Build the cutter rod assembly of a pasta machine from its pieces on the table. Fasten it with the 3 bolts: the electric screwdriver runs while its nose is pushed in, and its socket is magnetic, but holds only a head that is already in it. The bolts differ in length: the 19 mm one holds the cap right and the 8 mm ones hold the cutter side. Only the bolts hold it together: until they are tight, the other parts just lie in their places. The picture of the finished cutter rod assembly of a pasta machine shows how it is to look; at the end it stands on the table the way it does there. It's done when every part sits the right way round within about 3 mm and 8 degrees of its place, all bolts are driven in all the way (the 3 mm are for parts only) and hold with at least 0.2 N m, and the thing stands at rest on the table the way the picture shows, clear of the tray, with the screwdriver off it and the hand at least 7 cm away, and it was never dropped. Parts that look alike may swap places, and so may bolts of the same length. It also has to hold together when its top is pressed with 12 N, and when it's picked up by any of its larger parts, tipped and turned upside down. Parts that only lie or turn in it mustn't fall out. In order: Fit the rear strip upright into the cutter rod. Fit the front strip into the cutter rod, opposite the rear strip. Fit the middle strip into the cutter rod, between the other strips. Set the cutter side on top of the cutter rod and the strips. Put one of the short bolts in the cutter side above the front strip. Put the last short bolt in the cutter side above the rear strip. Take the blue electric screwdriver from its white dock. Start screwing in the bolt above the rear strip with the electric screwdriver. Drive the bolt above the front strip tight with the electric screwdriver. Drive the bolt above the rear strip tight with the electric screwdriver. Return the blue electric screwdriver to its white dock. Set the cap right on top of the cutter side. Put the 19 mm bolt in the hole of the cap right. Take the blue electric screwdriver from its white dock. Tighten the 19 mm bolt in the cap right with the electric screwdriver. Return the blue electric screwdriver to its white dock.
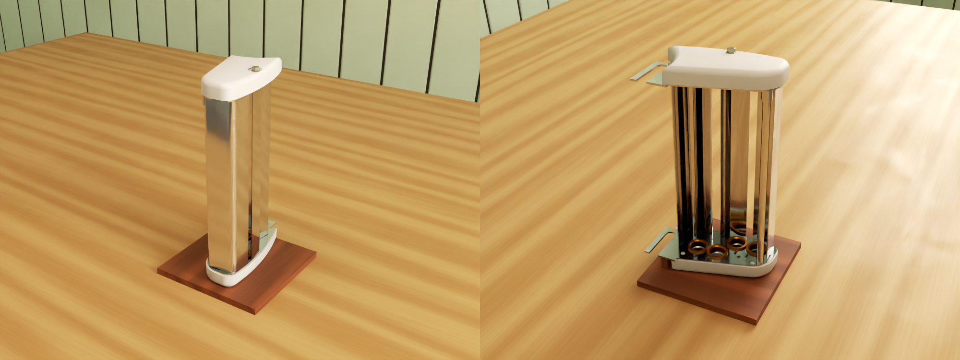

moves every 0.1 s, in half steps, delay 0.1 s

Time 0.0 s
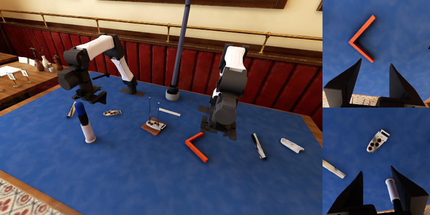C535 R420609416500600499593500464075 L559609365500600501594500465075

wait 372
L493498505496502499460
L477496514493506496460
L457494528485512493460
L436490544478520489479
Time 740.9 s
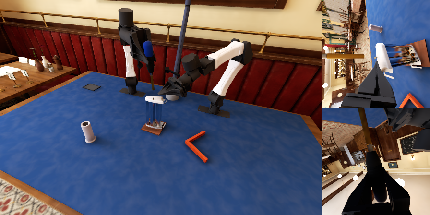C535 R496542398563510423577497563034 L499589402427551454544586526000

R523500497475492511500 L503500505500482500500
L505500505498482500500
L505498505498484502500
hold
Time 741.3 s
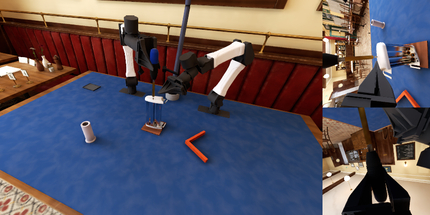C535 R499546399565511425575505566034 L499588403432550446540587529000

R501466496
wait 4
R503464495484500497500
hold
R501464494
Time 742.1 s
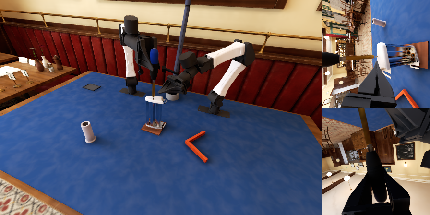C535 R499546399565511425575505566034 L499588404433549445539587530000

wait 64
R501468496487502495500
R501472496487506493500
R501474496487508493500
hold
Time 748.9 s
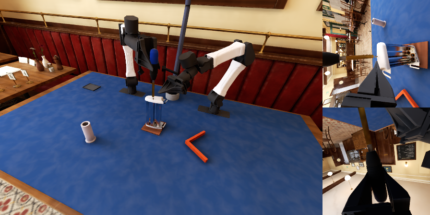C535 R499547399564511424576504564034 L499588404433549445539587530000

hold
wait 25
R503466495
R503468495
R503472495
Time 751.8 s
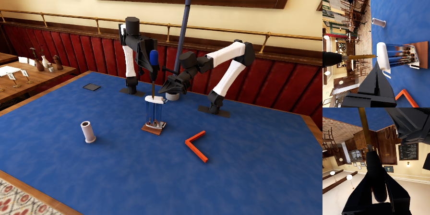C535 R499548398562511423577504563034 L499588404433549445539587530000

R503474496
R503472496
hold
hold
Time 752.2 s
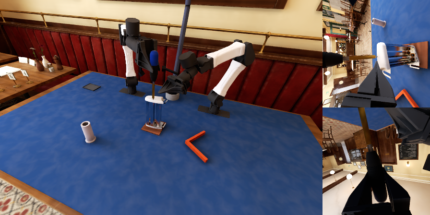C535 R499548398562510423577505563034 L499588404433549445539587530000

hold
hold
hold
hold
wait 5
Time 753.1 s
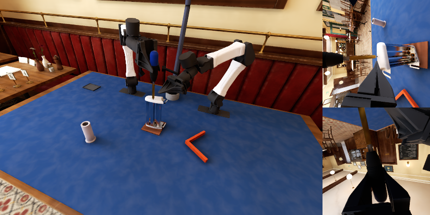C535 R499548398562510423577505563034 L499588404433549445539587530000

hold
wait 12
R502474498491500496500
R502478500
hold
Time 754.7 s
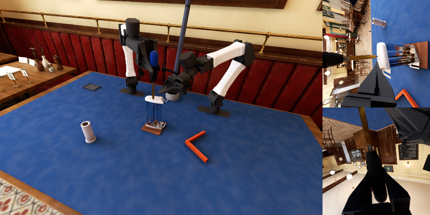C535 R499549399562510423577505563034 L499588404433549445539587530000

hold
hold
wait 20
R502476498493500496500
R500488498496500497500
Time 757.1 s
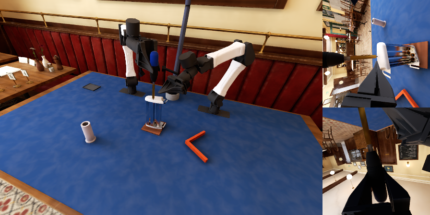C535 R499549399562510423577505563034 L499588404433549445539587530000

R500504498502500498500
R500516500508500500500
R500528502514500501500
R499542506520500502500
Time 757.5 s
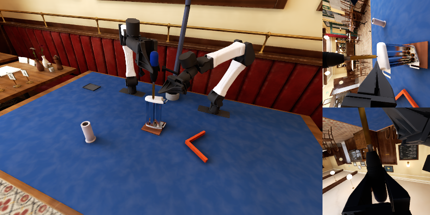C535 R498549398562511422578504563034 L499588404433549445539587530000

R498554510524500505500
R498554510524500505500
hold
R498552512
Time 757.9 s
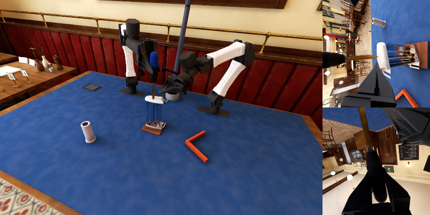C535 R498550398562512422578503563034 L499588404433549445539587530000

hold
hold
hold
hold
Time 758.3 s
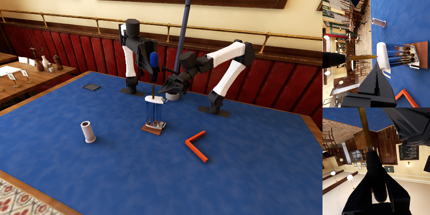C535 R498550398562512422578503563034 L499588404433549445539587530000

hold
hold
hold
hold
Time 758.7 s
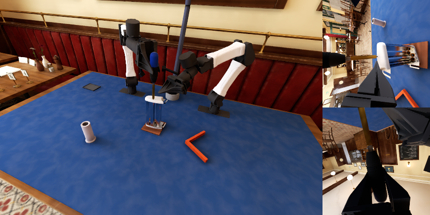C535 R498550398562512422578503563034 L499588404433549445539587530000

hold
hold
hold
hold
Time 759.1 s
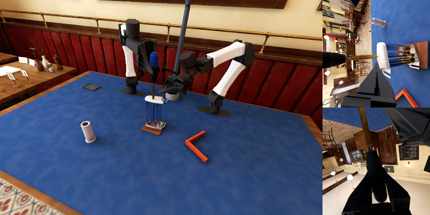C535 R498550398562512422578503563034 L499588404433549445539587530000

hold
hold
hold
hold
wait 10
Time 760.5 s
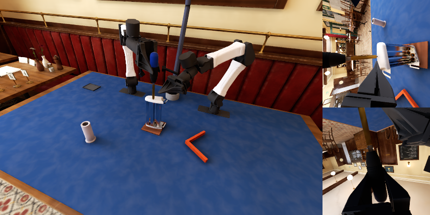C535 R498550398562512422578503563034 L499588404433549445539587530000

hold
hold
hold
hold
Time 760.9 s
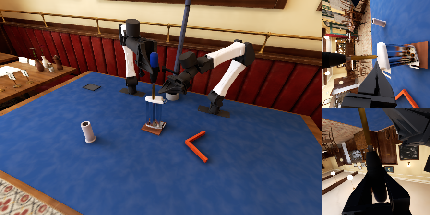C535 R498550398562512422578503563034 L499588404433549445539587530000

hold
hold
hold
hold
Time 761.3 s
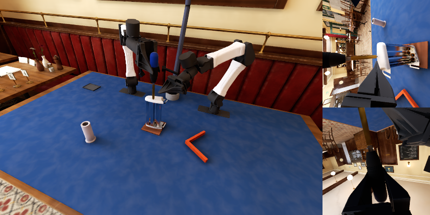C535 R498550398562512422578503563034 L499588404433549445539587530000

hold
hold
hold
hold
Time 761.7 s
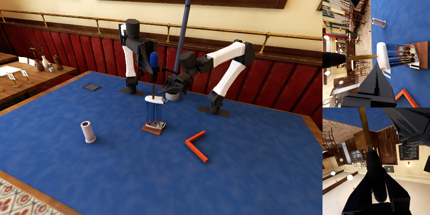C535 R498550398562512422578503563034 L499588404433549445539587530000

hold
hold
hold
R497556514525500505500 L498508498
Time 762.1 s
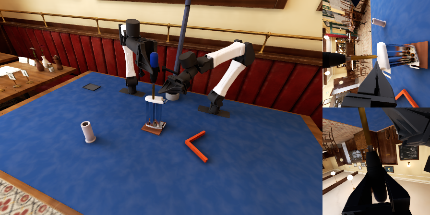C535 R498550398562512422578503563034 L499588404433549445539587530000

R497562514527500508500 L497516495500498498500
R497570516531500508500 L493520493
R494574517533500509500 L493520493502496500500
R494576519 L497522495503498496500
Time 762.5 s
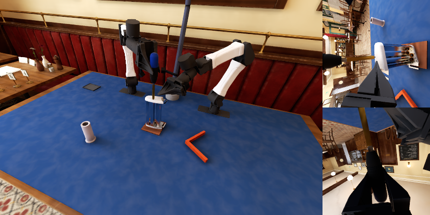C535 R498551398562512423578502563034 L498591403434550445540586531000

L506528499504498491500
R494574521 L514534503503500486500
L519546506506502481500
L527554510507502477500
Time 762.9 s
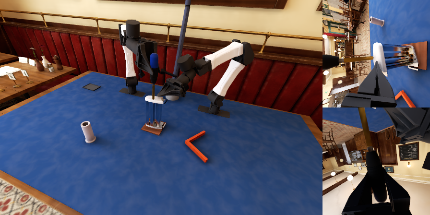C535 R498551398562512423578502563034 L498592403434551445541586531000

L532562513508502471500
L534564513
hold
hold
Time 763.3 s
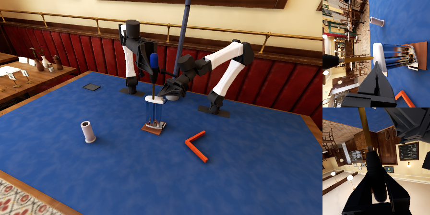C535 R498551398562512423578502563034 L498593403434551445541586531000

R494574519
hold
hold
hold
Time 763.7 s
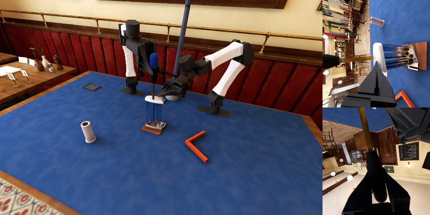C535 R498551398562512423578502563034 L498593403434551445541586531000

hold
hold
hold
hold
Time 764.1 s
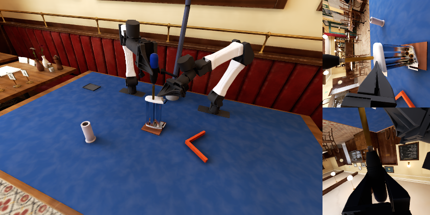C535 R498552398562512423578502563034 L498593403434551445541586531000

R494574519
hold
hold
hold
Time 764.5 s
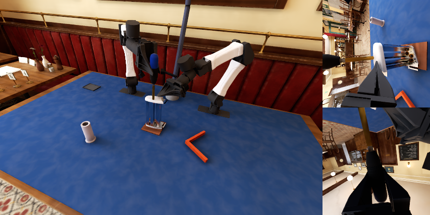C535 R498552398562512423578502563034 L498593403434551445541586531000

R494574519
hold
hold
hold
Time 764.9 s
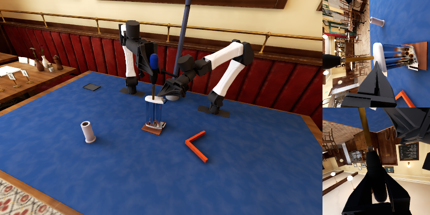C535 R498552398562512423578502563034 L498593403434551445541586531000

hold
hold
hold
hold
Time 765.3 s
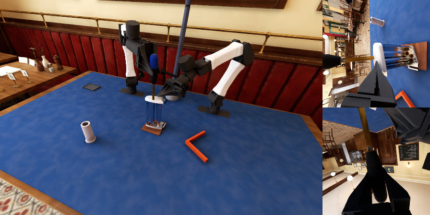C535 R498552398562513423578502563034 L498593403434551445541586531000

hold
hold
hold
hold
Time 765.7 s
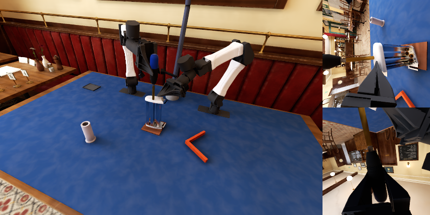C535 R498552398563513423577502563034 L498593403434551445541586531000

R492572519
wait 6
R494572519
hold
hold
R494572521
hold
R492574519
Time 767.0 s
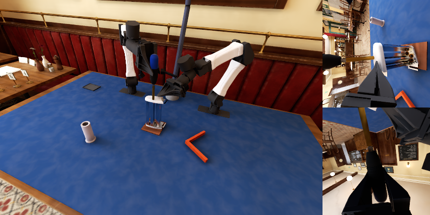C535 R499552398563512423577502563034 L498593403434551445541586531000

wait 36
R495554515525502505500
R496518507510500500500
R498494502501500496500
R502482498495500495500
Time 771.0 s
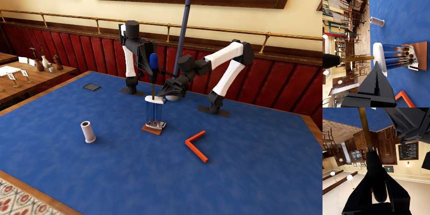C535 R498551398563511423577502563034 L498593403434551445541586531000

R503474496491500494500
R503468496489500494500
R503462495485500493500
R503452495481500492500
R503444495479500492500
R504436493478500489500
R504428493474500488500
R504424493472498488500
R504422493
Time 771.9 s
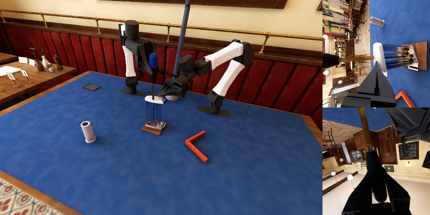C535 R498550398563510423578503563034 L498593403434551445540586531000

R506422493472498488500
hold
hold
hold
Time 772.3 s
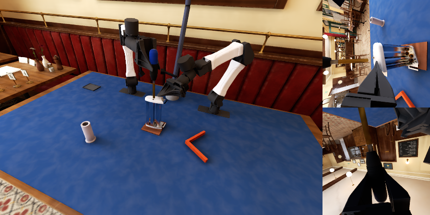C535 R498546397563505422578505563034 L498593403434551445540586531000

hold
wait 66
R502458498
R485460485487506493500 L526550512507502475500
R464464468489516494500 L519534508506500483500
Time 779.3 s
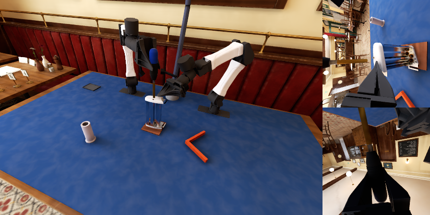C535 R498545397563504422578505563034 L498593403434551445540586531000

R435472448489528494500 L514518503502500488500
R413480437491536494500 L510502500501498494500
R397484434489540496500 L519484498495500493500
R390486439489540496500 L534464493486504491500
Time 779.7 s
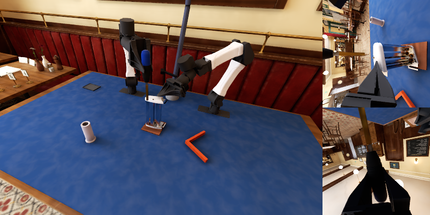C535 R485547388548506412588503548034 L498591403434551444540586531000

R385486444489540496500 L549456480472512478500
R380490447489542496500 L561462462459522461540
R379490453489542496500 L560486455456530446540
R376488458488540498500 L556510454460534439539
